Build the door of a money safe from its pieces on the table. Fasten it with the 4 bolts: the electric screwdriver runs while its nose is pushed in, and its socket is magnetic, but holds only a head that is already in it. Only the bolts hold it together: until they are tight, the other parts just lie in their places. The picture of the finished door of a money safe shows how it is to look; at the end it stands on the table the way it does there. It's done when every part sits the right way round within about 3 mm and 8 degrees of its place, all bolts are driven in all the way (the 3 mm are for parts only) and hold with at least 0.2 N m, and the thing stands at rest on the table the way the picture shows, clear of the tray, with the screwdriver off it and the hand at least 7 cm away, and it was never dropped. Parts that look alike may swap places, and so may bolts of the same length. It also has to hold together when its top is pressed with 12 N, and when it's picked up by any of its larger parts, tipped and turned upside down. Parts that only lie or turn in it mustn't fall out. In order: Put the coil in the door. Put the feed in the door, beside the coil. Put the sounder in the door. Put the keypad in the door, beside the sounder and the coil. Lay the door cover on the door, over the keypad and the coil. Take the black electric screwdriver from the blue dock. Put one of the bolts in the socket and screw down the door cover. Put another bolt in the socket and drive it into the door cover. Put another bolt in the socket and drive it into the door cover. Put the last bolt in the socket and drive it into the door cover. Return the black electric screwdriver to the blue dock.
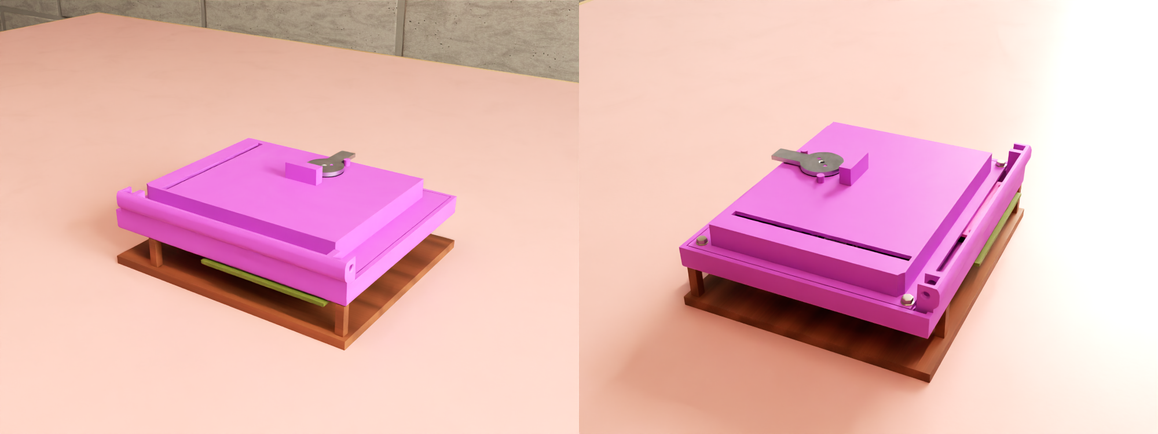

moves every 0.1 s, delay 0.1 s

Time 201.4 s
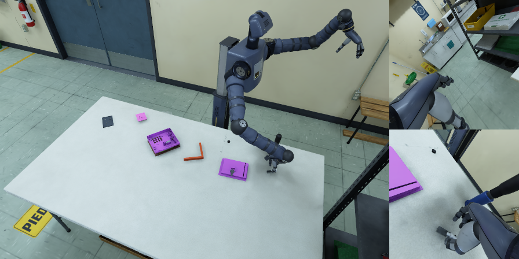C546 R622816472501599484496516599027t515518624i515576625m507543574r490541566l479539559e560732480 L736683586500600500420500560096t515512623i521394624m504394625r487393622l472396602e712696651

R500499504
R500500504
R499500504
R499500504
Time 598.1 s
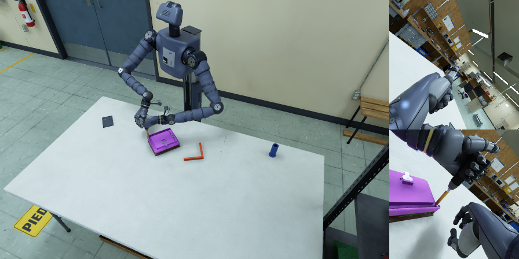C546 R410804553490597478468476408001t517535607i518559608m506543574r490540566l479539560e369751648 L407765541413493550549504587000t565405580i522468566m505471562r489471563l472462571e537760555

L499501503
L499501501
L498501500
L499499499
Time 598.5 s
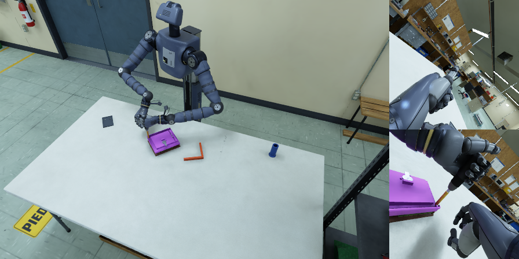C546 R410804553490597478468476408001t517535607i518559608m506543574r490540566l479539560e369751648 L407766541413494550549504587000t565405580i522468566m505471562r489471563l472462571e537761555

hold
L501498499
L501499499
L502499500
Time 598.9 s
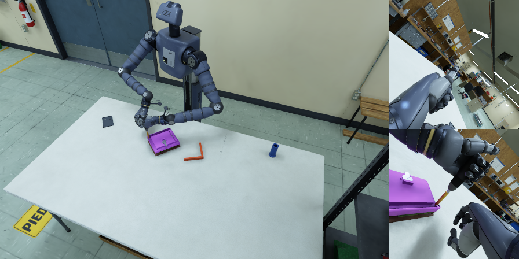C546 R410804553490597478468476408001t517535607i518559608m506543574r490540566l479539560e369751648 L407766541413493550549504587000t565405580i522468566m505471562r489471563l472462571e537760555

L502500501
L501500502
L499500503
L499500501
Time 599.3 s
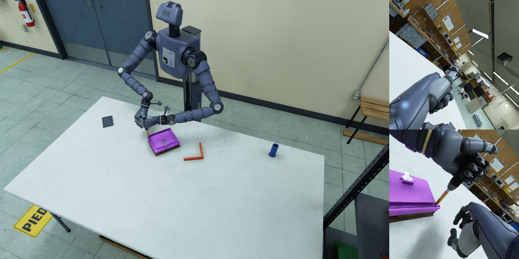C546 R409804553490597478468476408001t517535607i518559608m506543574r490540566l479539560e369751648 L408766541413493550549504587000t565405580i522468565m505471562r489471563l472462571e537761555

hold
L500500499
hold
hold
hold
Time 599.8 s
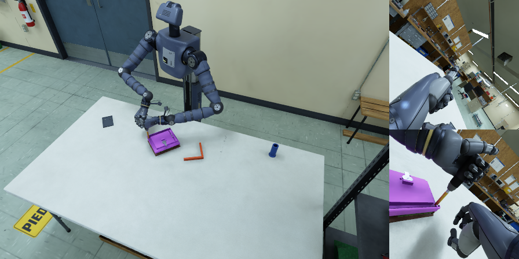C546 R410804553490597478468476408001t517535607i518559608m506543574r490540566l479539560e369751648 L407766541413493550549504587000t565405580i522468565m505471562r489471563l472462571e537761555

hold
hold
hold
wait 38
R500498500e498496498 L500500501
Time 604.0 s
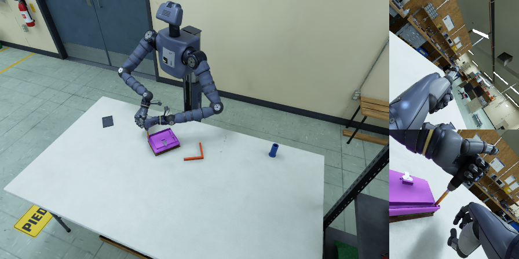C546 R410804553490597478468476408001t517535607i518559608m506543574r490540566l479539560e369751648 L407766541413493550549504587000t565405580i522468565m505471562r489471563l472462571e537761555

R498490502 L500501501
R494483504501500500500 L500503500
R484482510504501500500 L500504500
R476485515506502499500 L499505501
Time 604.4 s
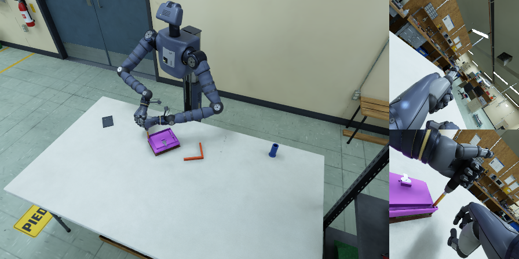C546 R408799555490597479468477408001t517535607i518559608m506543574r490540566l479539560e366748649 L407766541413493550549505587000t565405580i522468566m505471562r489471563l472462571e537761555

R473488517506501498500e480483515 L499506500
R472490518507501498500 L500506499
R469490520507502499500 L500506499
R467490521507502499500 L500507499
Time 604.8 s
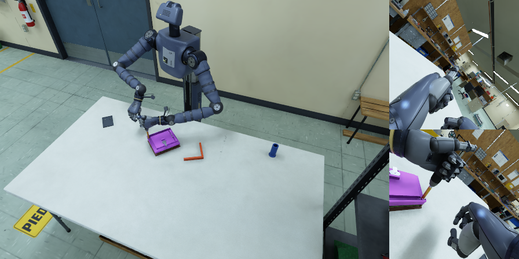C546 R396794563492599489465487407001t517535607i518559608m506543574r490540566l479539560e357741657 L407767541413494550549505587000t565405580i522468566m505471562r489471562l472462571e537761555

R470490519506501499500e483481519 L500507500
R473491517506501498500 L500507500
R471490519506502498500 L501507499
R468488521506502499500
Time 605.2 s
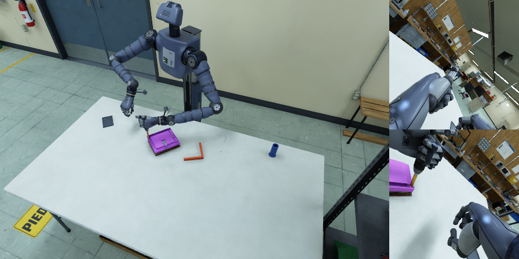C546 R383789572494600498462496407001t517535607i518559608m506543574r490540566l479539560e351733666 L407768542413494550549505587000t565405580i522468566m505471562r489471562l472462571e537761555

R470489520505501499500 L500507499
R473490517504501499500e491483521
R472490518504502499500 L501508499
R469490520504502499500
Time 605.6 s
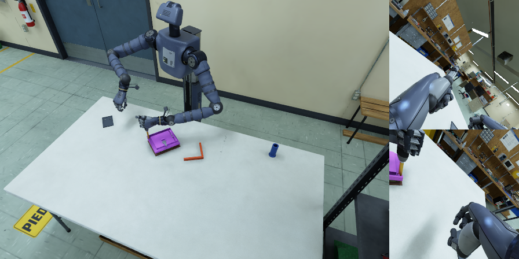C546 R372785581495600504461502408001t517535607i518559608m506543574r490540566l479539560e348728674 L407768541413495550549505587000t565405580i522468566m505471562r489471562l472462571e536761555

R469490521503501498500 L501508500
R470490520502501499500
R471490520502502499500
R472490521502502499500e498484525 L501508499
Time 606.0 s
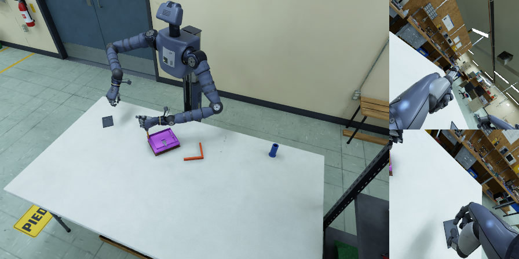C546 R359780590497600508459507409001t517535607i518559608m506543574r490540566l479539560e345722685 L407768542413495550549505587000t565405580i522468566m505471562r489471562l472462571e536761555

R471490522
R470490523501501499500
R471491521500502499500
R473491519
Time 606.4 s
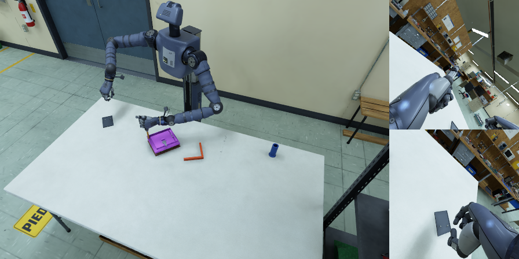C546 R347776601499599510457509410001t517535607i518559608m506543574r490540566l479539560e346716697 L407768542413495550549505587000t565405580i522468566m505471562r489471562l472462571e536761555

R471491521499502500500
R469490523498502500500
R472491522
R474491520499501500500
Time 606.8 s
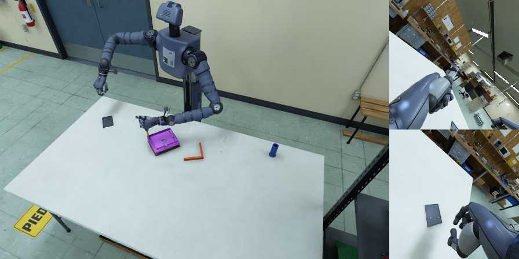C546 R333771612499600508454507411001t517535607i518559608m506543574r490540566l479539560e349711711 L407768542413495550549505587000t565405580i522468566m505471562r489471562l472462571e536761555

R471489522497502500500
R467488525497502500500
R466488527497502500500
R467489525496502500500
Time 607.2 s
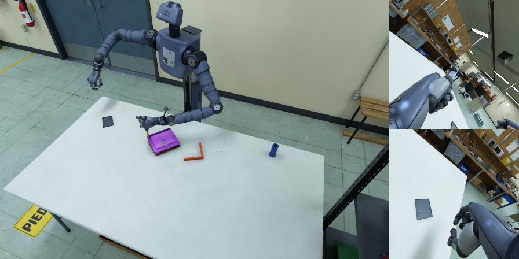C546 R320766622500600504452503412001t517535607i518559608m506543574r490540566l479539560e352708720 L407768542413494550549505587000t565405580i522468566m505471562r489471562l472462571e536761555

R474492520497502500500
R483494512498501500500
R492497505
hold
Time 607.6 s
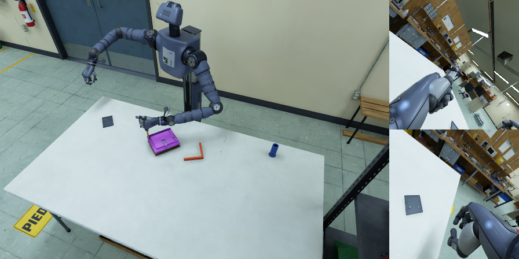C546 R310763630500600500450500413001t517535607i518559608m506543574r490540566l479539560e355707724 L407768542413494550549505587000t565405580i522468566m505471562r489471562l472462571e536761555

hold
hold
hold
hold
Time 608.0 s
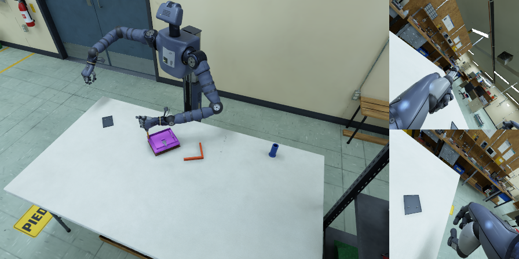C546 R310763630500600500450500413001t517535607i518559608m506543574r490540566l479539560e355707724 L407768542413494549549505587000t565405580i522468566m505471563r489471563l472462571e536761555

hold
R499500499
hold
hold
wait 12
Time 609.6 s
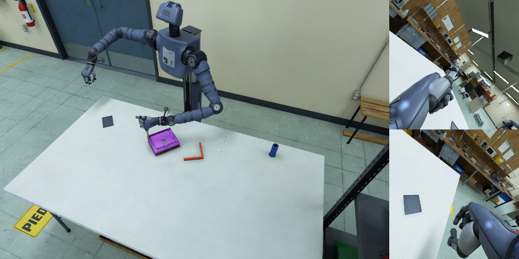C546 R310763630500600500450500413001t517535607i518559608m506543574r490540566l479539560e354707724 L407768542413494550549505587000t565405580i522468566m505471563r489471563l472462571e536761555

hold
hold
hold
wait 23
R501503497500499500500
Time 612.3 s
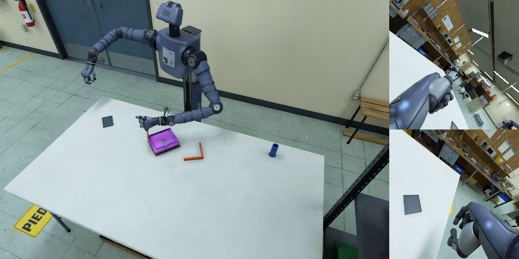C546 R310763630500600500450500413001t517535607i518559608m506543574r490540566l479539560e354707724 L407768542413494550549505587000t565405580i522468566m505471563r489471563l472462571e536761555

R502509492501495500500 L501503499
R504516487501491500500e494502489 L501500499
R507523480501487500500 L500500499
R508526477501485500500t500498500i500501500 L499500496503500499500
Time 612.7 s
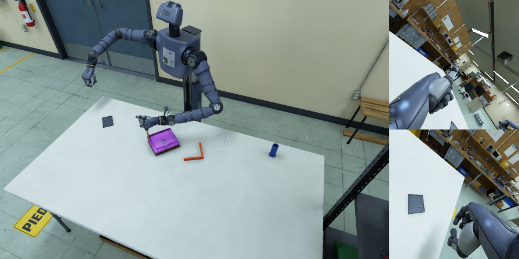C546 R311768626500600501459501409001t517535607i518559608m506543574r490540566l479539560e353708721 L407768542413494550549505587000t565405580i522468566m505471563r489471563l472462571e537761555

R509526479500485500500 L494502490507500496500
R508524481500486500500 L490503484510500493500
R508525480501486500500 L488503482511500492500
R508527478501485500500 L487504482511500492500
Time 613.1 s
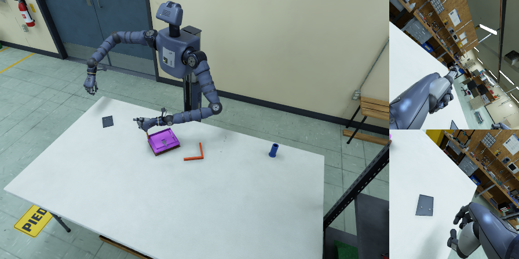C546 R315779617500600502481502402003t517533607i518560608m506543574r490540566l479539560e349712712 L404768537413495549549492587000t565405580i522468566m505471562r489471562l472462571e535759551

R508528477501484500500 L487505483511500491500
R508527477501484500500 L487505484511500491500
R507525480500486500500 L488506484511500492500
R507524481500487500500 L490504486509500493500
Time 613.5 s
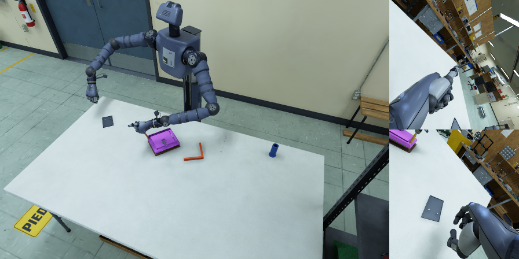C546 R318791607499600503504503400004t517533607i518560608m506543574r490540566l479539560e347720700 L398770530413499549547471583000t565405580i522468566m505471562r489471562l472462571e529753543

R509527478501484500500 L494500491505500496500
R510529476501483500500 L497493496
R509526479501485501500 L501488501498500501500
R508522482500487501500e505512469 L504482506494500504500
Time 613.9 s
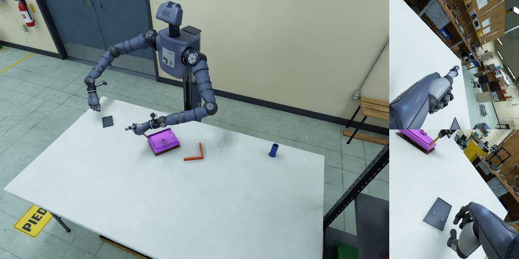C546 R322804597499600505530505405004t517533607i518560608m506543574r490540566l479539560e348730683 L395769526413499549546464582000t565405580i522468566m505471562r489471562l472462571e526747537

R507523482500487501500 L508477512491500506500
R506523484500489501500 L511474515490500507500
R504520490500493500500 L512475515489500508500
R501514495500497500500 L510479513490500507500
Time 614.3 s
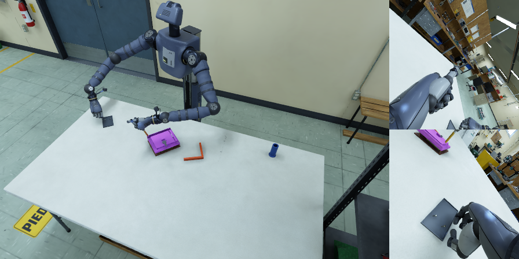C546 R324813591498600505544505410004t517533607i518560608m506543574r490540566l479539560e351734672 L399760531413497549548479585000t565405580i522468566m505471562r489471562l472462571e530752542

L505488508495500504500
R500502501
hold
hold
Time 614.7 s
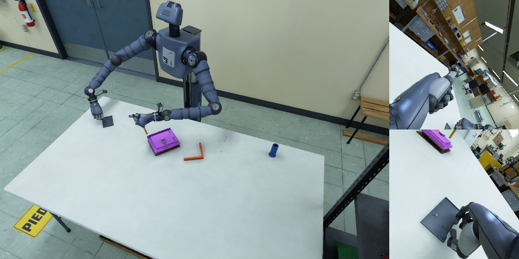C546 R324816590498600505545505411004t517533607i518560608m506543574r490540566l479539560e352736668 L401756534413496549549487586000t565405580i522468566m505471562r489471562l472462571e533755546

hold
hold
hold
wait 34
R502502502500498500500
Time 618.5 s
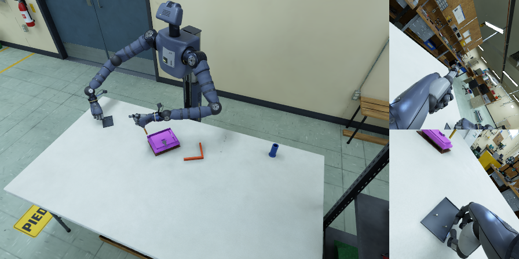C546 R324816590498600505545505411004t517533607i518560608m506543574r490540566l479539560e352736668 L401756534413495549549487586000t565405580i522468566m505471562r489471562l472462571e533755546

R505507505501496500500
R506511506501495500500
R506513504500495501500
R505512502
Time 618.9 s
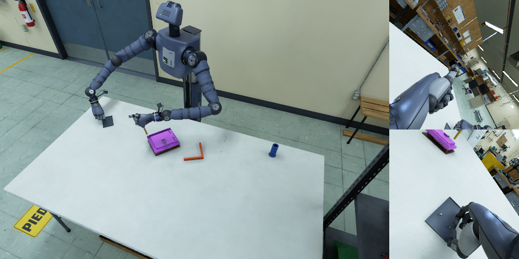C546 R326818592497600505549506413004t517533607i518560608m506543574r490540566l479539560e353738668 L401756534413495549549487586000t565405580i522468566m505471562r489471562l472462571e533755546

R502509501500499500500
R499505500
R500502500
Ri499501500
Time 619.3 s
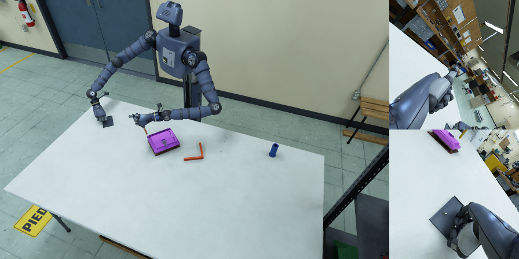C546 R327822592497600505552506415003t517533607i519560608m506543574r490540566l479539560e354740666 L401756534413495549549487586000t565405580i522468566m505471562r489471562l472462571e533755546

hold
Ri499502501
Rt500502500i500500501
Rt500505500i500496501
R499502500
R499502500i500496501
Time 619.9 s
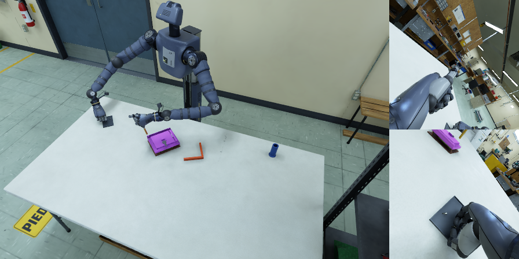C546 R327822592497600505552506415001t517535607i518559607m506543574r490540566l479539560e354740667 L401756534413495549549487586000t565405580i522468566m505471562r489471562l472462571e533755546

R499502500t500502500i500496501
Ri500496501
Rt500497499i500500501
R499501502t500500498i500498498m500501500r500500499l500500499
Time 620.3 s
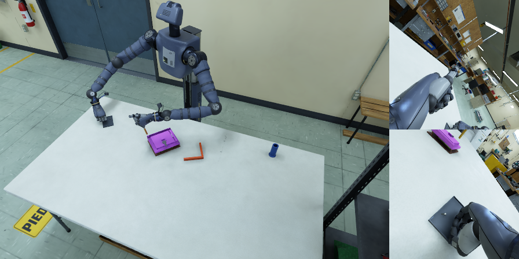C546 R327822591497600505552506415000t517538607i519555608m506543574r490540566l479539560e354740666 L401756534413495549549487586000t565405580i522468566m505471562r489471562l472462571e533755546

R499500502t501503497i501497497m500500497r500500497l500500497
R499498501t501505498i501495498
R500495500m500500497r500500497l501500497
R500493500m500500497r500500497l501501497
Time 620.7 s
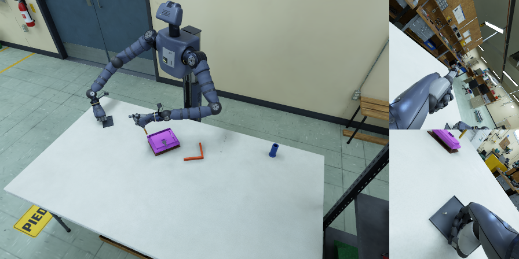C546 R327822592497600505552506415000t518537605i519554607m506543571r490540564l479539557e354740666 L401756534413495549549487586000t565405580i522468566m505471562r489471562l472462571e533755546

R500493500m500500497r500500497
R500495500m500500497r500500497l500500498
R500497500m500500497r500500497l500500498
Rm500500497l500500498
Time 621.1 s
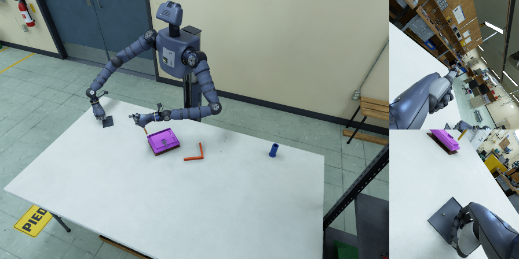C546 R327819592497600505552506415000t518537606i519554608m506543567r490540560l479540554e353739668 L401756534413495549549487586000t565405580i522468566m505471562r489471562l472462571e533755546

Rm500500497r500501498l500501498
Rm500501498
Rm500501498
Rm500501499r499501499l500501499
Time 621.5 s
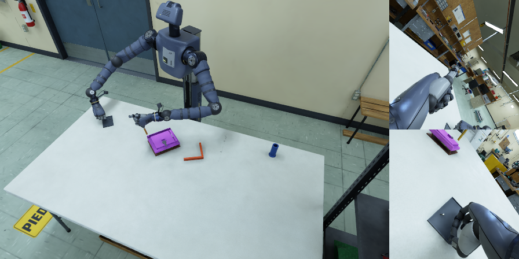C546 R327819592497600505552506415000t518537606i519554608m506544564r491541557l479541552e353738668 L401756534413495549549487586000t565405580i522468566m505471562r489471562l472462571e533755546

hold
Rr499501499
Rr500502499l500501500
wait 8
R501497499500501501500 L497500500500500499500
R504491496500502502500 L489500500503499499500
R509485492501504504500e491487510 L477501501508498498500
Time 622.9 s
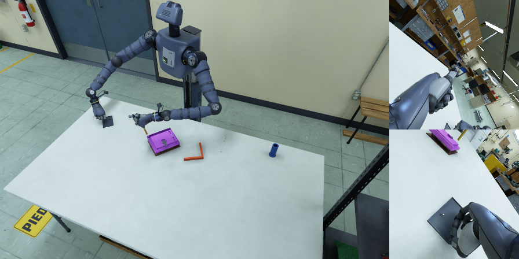C546 R327818591496600505551507414000t518537606i519554608m506545563r490543556l478542551e352738669 L400756533413495549549486586000t565405580i522468566m505471562r489471562l472462571e531756547

R516485487501508507500 L465503502512498497500e465518505
R520487483500511510500 L458505501514497496500
R523487482499512510500 L457508500515497496500
R525487483497513510500 L460510500515497496500
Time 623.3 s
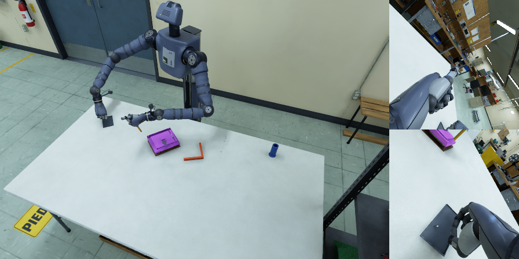C546 R332813586486599507541512409000t518537606i519554608m506545563r490543556l478542551e349732672 L387757534411491545546471584000t565405580i522468566m505471562r489471562l472462571e519762549

R525487484496514511500 L467509501512497497500e464510509
R526488484496514511500 L470509502511497497500
R524488484495513512500 L466512503513497496500
R523490486493513512500 L463512502513498496500
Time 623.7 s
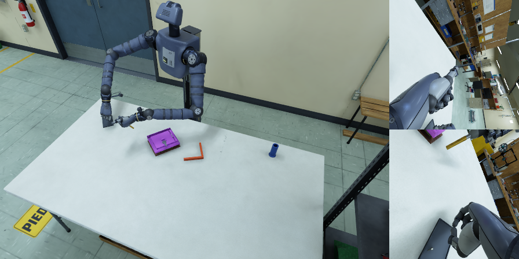C546 R344807578470595507517512402000t518537606i519554608m506545563r490543556l478542551e348728671 L369762534409485539541451577000t565405580i522468566m505471562r489471562l472462571e498768555

R521491487492513512500 L467511502512498497500
R520491488493513512500 L472511502511497497500
R518491490494511511500 L474516502510498497500
R514493492495508508500t500504498 L478519502508498497500
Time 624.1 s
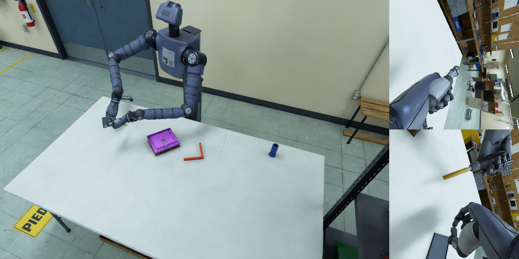C546 R352802572455589504497503400000t518537606i519553608m506545563r490543556l478542551e352736667 L355768535407482533536436568000t565405580i522468566m505471562r489471562l472462571e484767559

R506497496497504504500 L488519500
L497516500
hold
L501501500501500499500
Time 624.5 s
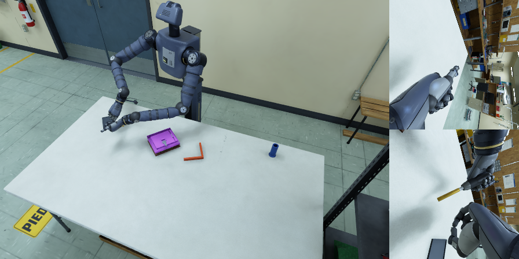C546 R355801570450587504491499400000t518537606i519553608m506545563r490543556l478542551e353738666 L350775535407482531534433565000t565405580i522468566m505471562r489471562l472462571e480767560

hold
hold
hold
hold
hold
